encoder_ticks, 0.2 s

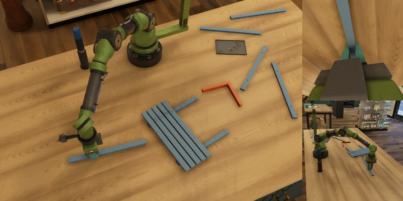R joints 48 59 12 57 -32 76 -141, 422 -384 22, 0 0 -100, 99 -12 0, 21. Camera 1026 -385 1171, -53 22 -82, 38 92 -1
2591,2723,2179,2702,1678,2909,444,21

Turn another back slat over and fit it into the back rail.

2591,2703,2178,2696,1673,2940,429,18
